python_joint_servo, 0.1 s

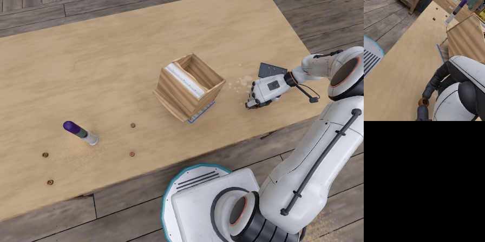R joints 51 53 85 -127 -87 55, 441 -330 19, 0 3 -100, 11 99 3, 7, tips 24 46 154, 25 83 157, 9 64 89, -14 61 79, -31 60 72. Torso joints 547. Base. Camera 195 157 838, 32 -13 -94, -31 -95 3
arm.servo_j([0.886, 0.929, 1.485, -2.214, -1.516, 0.957])
arm.gripper.move(0.007)
arm.move_thumb(0.024, 0.046, 0.154)
arm.move_index(0.025, 0.083, 0.157)
arm.move_middle(0.009, 0.064, 0.089)
arm.move_ring(-0.014, 0.061, 0.079)
arm.move_little(-0.031, 0.060, 0.072)
torso.move(0.547)
base.move(0.000, 0.000, 0.000)

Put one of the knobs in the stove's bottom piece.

arm.servo_j([0.872, 0.842, 1.516, -2.191, -1.579, 1.019])
arm.gripper.move(0.000)
arm.move_thumb(0.025, 0.050, 0.153)
arm.move_index(0.026, 0.078, 0.154)
arm.move_ring(-0.015, 0.062, 0.079)
arm.move_little(-0.030, 0.059, 0.072)
